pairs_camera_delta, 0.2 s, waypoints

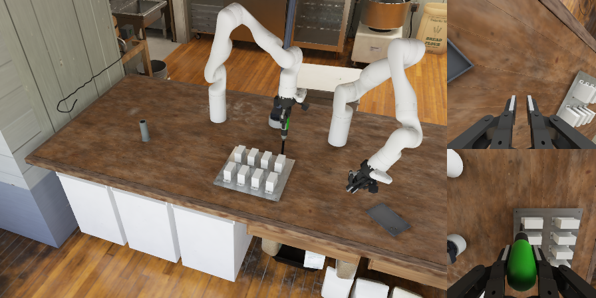R 274 -119 1660, 4 78 62, -38 59 -72, 34. L 531 157 1530, -39 64 66, -92 -32 -24, 17. Camera 1190, -3 -78 -62

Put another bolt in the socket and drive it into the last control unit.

R: position x=+1 y=+15 z=+11 rotation rx=+0.0 ry=+0.2 rz=+0.0 grip=-10 | L: position x=+11 y=+10 z=-10 rotation rx=+3.8 ry=-6.6 rz=-11.1
